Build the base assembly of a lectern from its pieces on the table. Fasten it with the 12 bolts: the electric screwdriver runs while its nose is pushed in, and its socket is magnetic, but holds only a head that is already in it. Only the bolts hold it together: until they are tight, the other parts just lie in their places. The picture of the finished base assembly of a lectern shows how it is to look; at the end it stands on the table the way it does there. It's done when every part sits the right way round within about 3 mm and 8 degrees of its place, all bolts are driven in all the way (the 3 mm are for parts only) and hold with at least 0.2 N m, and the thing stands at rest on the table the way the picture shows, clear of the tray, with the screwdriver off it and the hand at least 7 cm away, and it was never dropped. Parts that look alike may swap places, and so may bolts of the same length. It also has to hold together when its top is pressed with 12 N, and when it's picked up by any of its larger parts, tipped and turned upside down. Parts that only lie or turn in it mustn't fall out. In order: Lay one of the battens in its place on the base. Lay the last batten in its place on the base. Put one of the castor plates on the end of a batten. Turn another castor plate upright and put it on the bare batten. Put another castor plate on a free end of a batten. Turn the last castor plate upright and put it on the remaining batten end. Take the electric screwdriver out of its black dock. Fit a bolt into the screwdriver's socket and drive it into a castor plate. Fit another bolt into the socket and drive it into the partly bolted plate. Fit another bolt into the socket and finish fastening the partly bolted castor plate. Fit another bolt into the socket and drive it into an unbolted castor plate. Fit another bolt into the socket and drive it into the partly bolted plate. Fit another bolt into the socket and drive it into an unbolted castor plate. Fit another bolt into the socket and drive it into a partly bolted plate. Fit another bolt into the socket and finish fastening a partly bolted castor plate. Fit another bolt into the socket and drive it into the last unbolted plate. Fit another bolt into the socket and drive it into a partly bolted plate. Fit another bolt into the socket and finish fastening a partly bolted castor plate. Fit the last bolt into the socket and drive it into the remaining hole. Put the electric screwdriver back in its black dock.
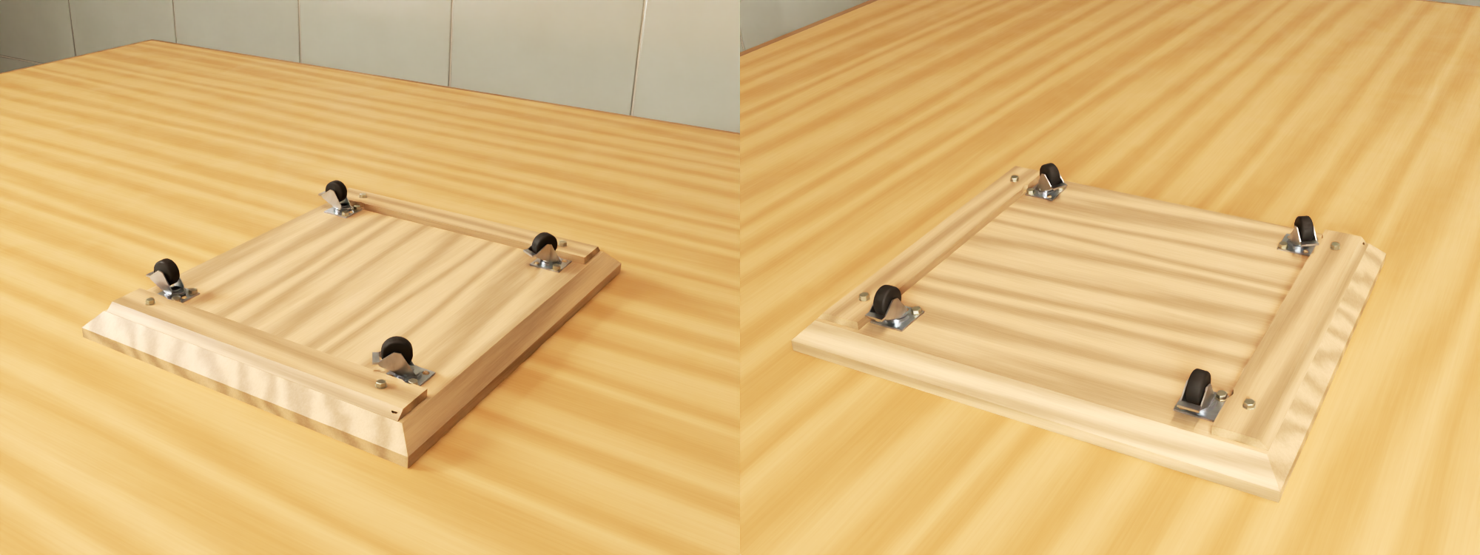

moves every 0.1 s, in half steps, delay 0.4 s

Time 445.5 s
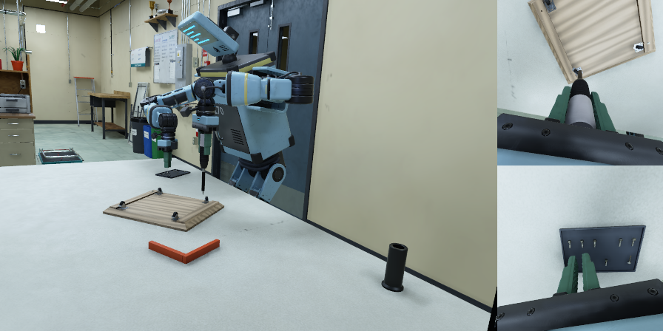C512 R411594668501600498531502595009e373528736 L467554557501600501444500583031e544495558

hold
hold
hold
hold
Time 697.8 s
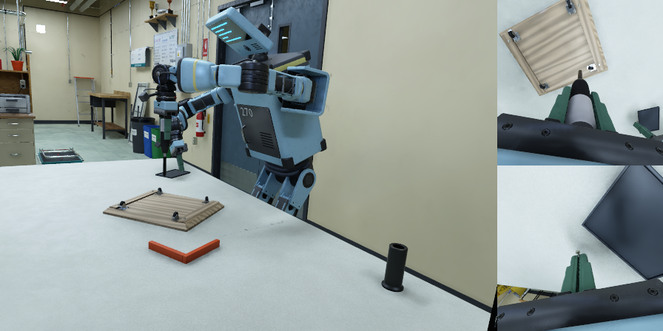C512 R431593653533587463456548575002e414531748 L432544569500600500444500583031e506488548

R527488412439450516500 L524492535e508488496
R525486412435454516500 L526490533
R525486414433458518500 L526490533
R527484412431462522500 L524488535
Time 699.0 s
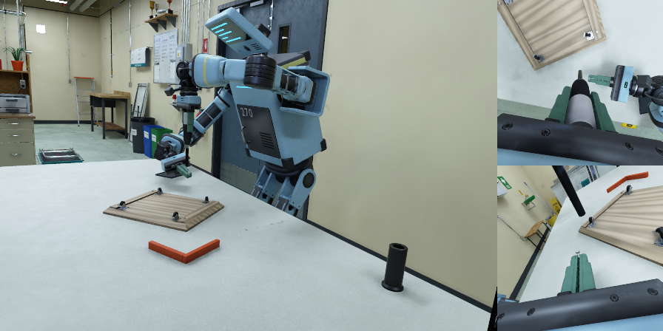C512 R449585597566524429425516436002e432560710 L447539590501600500444500583031e510484546

hold
L500500500
hold
hold
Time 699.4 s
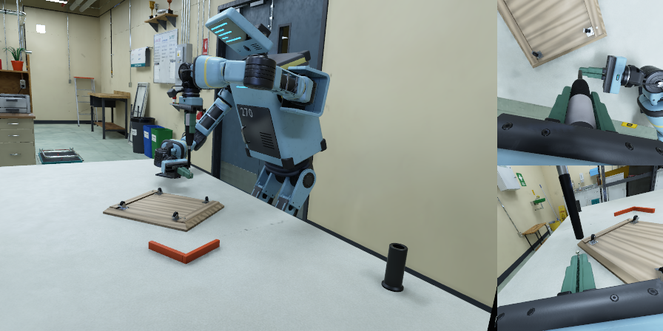C512 R450584592568516428427500431002e436562704 L448541592501600500444500583031e510485546

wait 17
L502500502
L506504504
L508508506
L508510506
L506512504
L502512502e502500500
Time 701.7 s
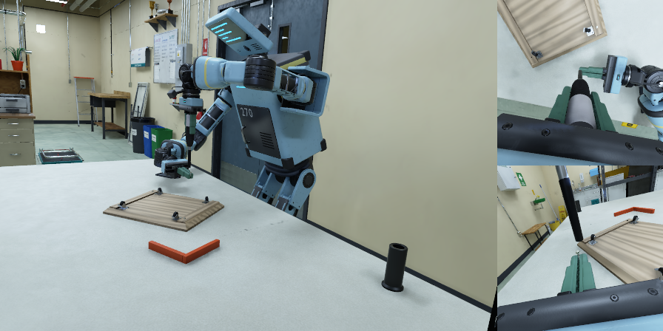C512 R450584592568516428427500431002e436562704 L449542592501600500444500583031e510486546

L500508500
L498504498
L498506498
L502502498
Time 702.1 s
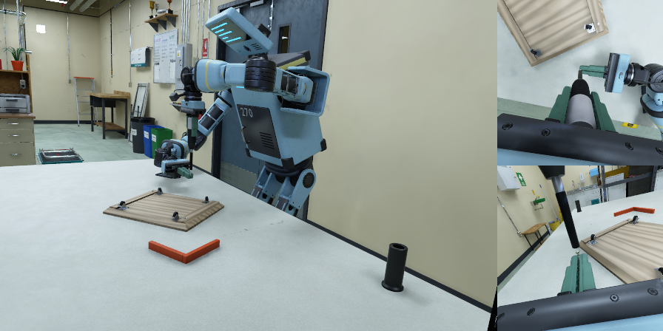C512 R450584592568516428427500431002e436562704 L450545593501600500444500583031e511487545

L506502502
L504502506
L498500508
L494502502
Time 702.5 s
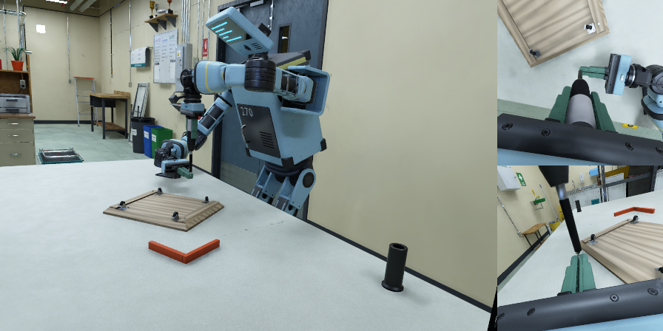C512 R450584592568516428427500431002e437562704 L450546592501600500444500583031e511487545

L494502496
L500502496
L506502498
R500496500 L506502500
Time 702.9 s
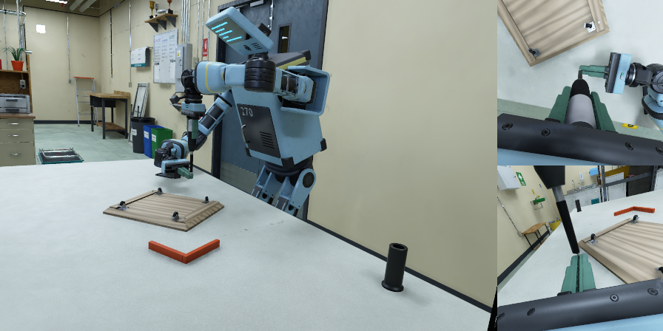C512 R450584592568516428427500431002e436562704 L450546593501600500444501583031e510487546

L504504502
L500512502
R498496500498500498500 L500518502
R500496498494500492500
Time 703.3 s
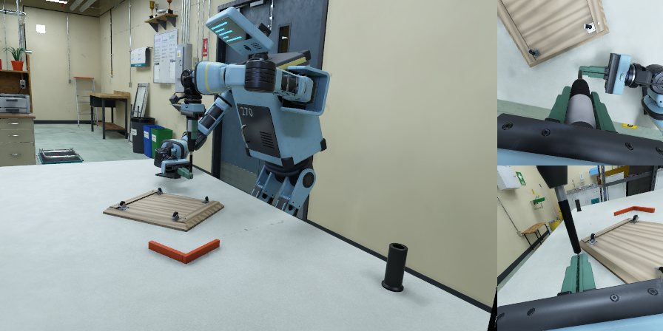C512 R450584592568517428427500431002e436562704 L450546593500600500444500583031e511487545

R502494496487500489500 L502510500
R502494498485500489500
R502494498487500489500
R502494498492500492500 L502502502
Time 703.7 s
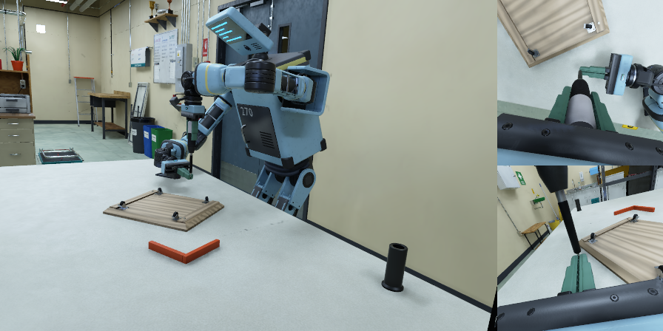C512 R450585592568515428427500431001e437562704 L450548593500600500444500583031e511488545

L502498500
hold
L502502502
hold
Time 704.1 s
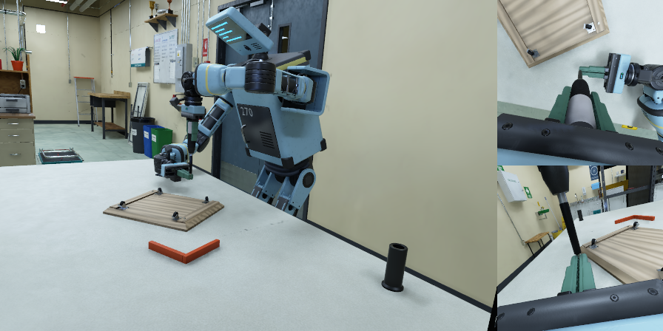C512 R451584592569504427427500431001e441564701 L450548593500600499444500583031e511488545

hold
hold
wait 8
L502500500
L502498500
